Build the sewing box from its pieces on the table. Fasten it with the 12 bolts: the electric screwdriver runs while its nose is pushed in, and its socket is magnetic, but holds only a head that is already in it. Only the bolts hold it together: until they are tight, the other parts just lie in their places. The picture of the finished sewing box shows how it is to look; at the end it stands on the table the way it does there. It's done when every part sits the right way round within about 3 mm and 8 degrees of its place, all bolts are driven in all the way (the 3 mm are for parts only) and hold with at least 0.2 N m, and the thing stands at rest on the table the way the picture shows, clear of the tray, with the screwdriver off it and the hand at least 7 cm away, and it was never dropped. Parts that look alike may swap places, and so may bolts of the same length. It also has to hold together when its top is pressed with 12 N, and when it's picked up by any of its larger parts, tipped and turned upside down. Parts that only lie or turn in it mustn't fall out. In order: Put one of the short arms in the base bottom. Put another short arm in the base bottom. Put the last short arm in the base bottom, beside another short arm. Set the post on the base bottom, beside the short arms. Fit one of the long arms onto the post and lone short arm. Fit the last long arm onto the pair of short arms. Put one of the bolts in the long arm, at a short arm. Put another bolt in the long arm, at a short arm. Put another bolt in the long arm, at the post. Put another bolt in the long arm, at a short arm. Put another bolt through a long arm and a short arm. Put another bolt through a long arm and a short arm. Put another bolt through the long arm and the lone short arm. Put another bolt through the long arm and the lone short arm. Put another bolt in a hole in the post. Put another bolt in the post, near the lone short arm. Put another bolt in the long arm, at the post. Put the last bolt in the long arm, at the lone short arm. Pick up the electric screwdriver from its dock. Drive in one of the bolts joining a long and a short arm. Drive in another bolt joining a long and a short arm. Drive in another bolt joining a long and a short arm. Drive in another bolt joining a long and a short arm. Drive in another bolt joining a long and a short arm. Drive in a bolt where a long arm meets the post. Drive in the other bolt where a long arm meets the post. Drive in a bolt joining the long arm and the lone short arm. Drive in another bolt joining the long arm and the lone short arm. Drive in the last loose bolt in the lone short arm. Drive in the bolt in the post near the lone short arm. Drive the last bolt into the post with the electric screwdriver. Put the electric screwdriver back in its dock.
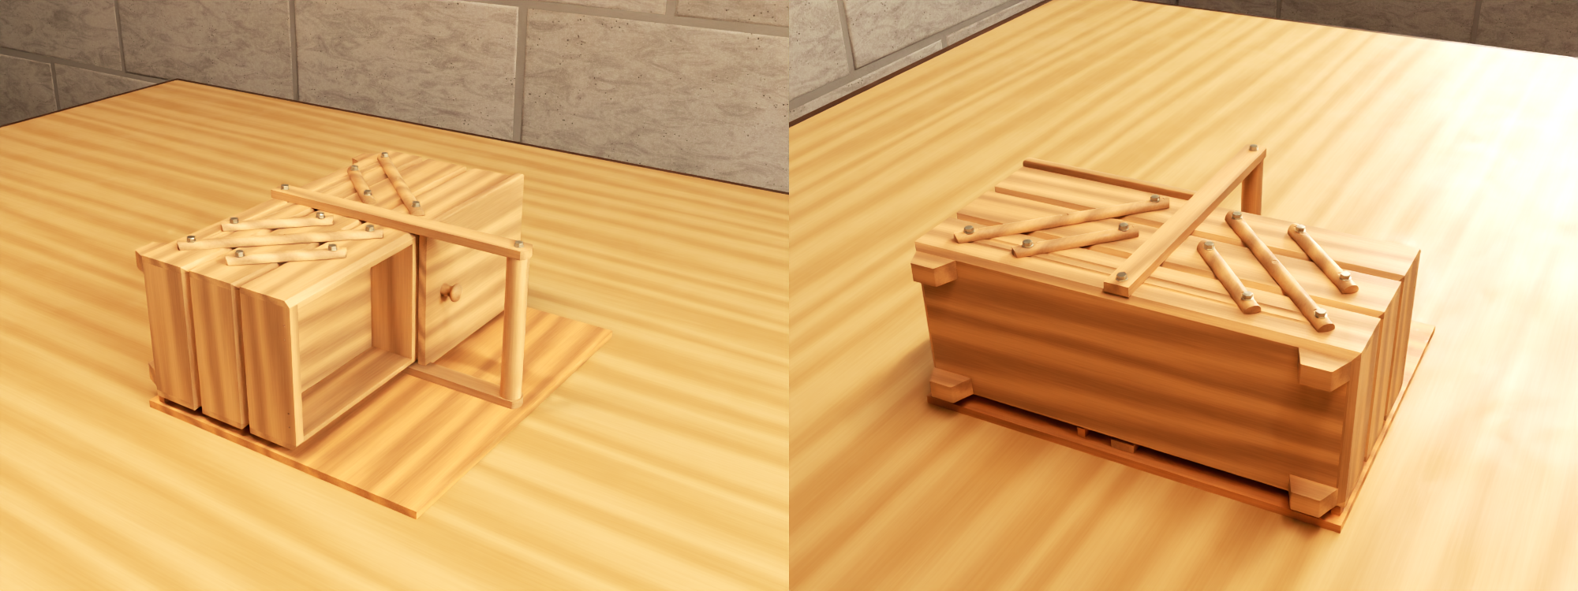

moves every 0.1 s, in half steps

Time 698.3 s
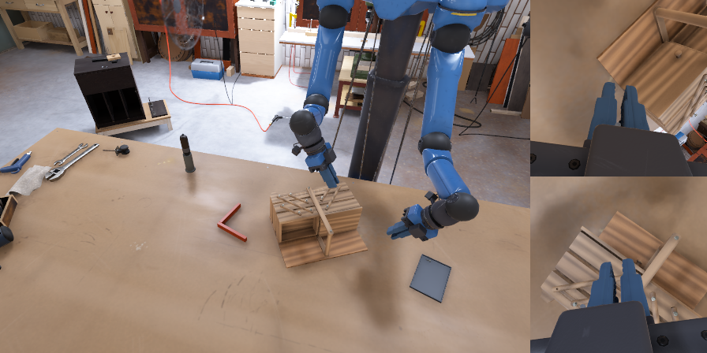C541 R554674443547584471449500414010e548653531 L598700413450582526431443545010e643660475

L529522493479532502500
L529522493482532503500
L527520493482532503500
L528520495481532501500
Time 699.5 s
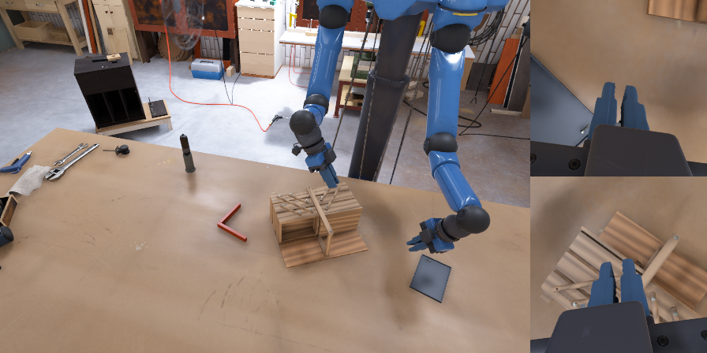C541 R554674443547584471449500414010e548653531 L618714410466590527492468594010e647659473

L530516501488536503500
L530516501488534503500
L529516501490534502500
L529516503490536502500
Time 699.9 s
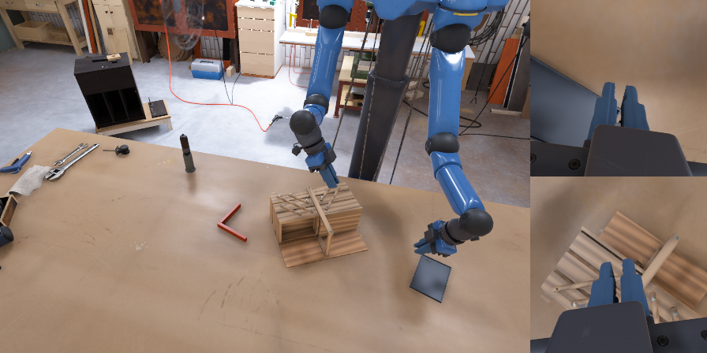C541 R554674443547584471449500414010e548653531 L624718411472592528519476595010e648659473

L529516503491536504500
L529516503493536503500
L529516503493536503500
L527518504494534502500
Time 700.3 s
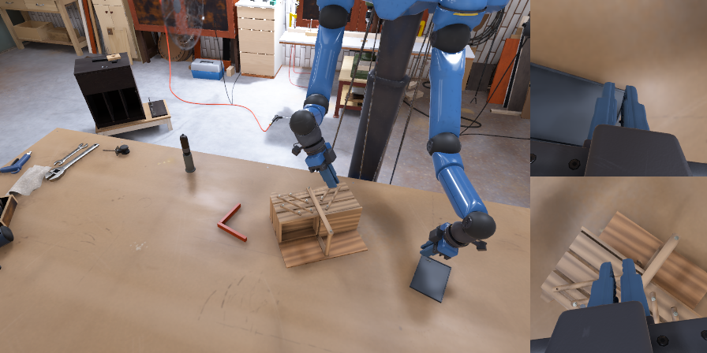C541 R554674443547584471449500414010e548653531 L631722411478593530545482588010e650659473

L524522506496530501500
L516526502496520501500
L507530501498510501500
L500522500
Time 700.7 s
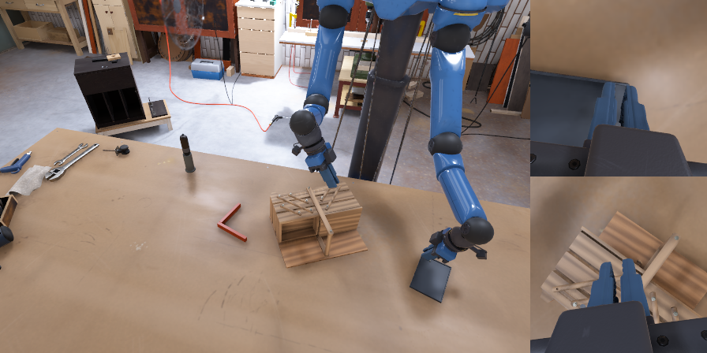C541 R554674443547584471449499414010e548653531 L634728412482593531556484581010e650659472

L499510498
hold
hold
hold
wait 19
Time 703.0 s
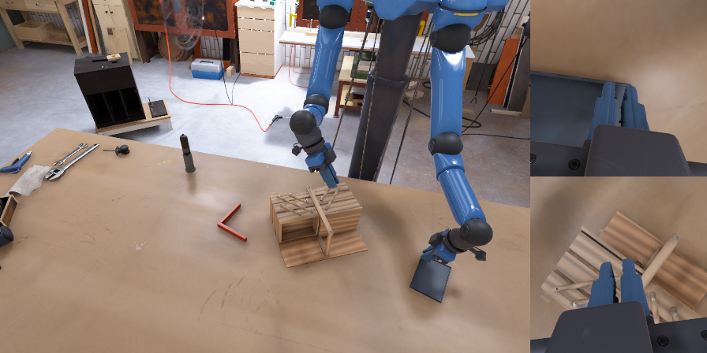C541 R554674443547584471449500414010e548653531 L634729412482593531556484581010e650658471

L501504502
L503510503
L504514500
L502512499
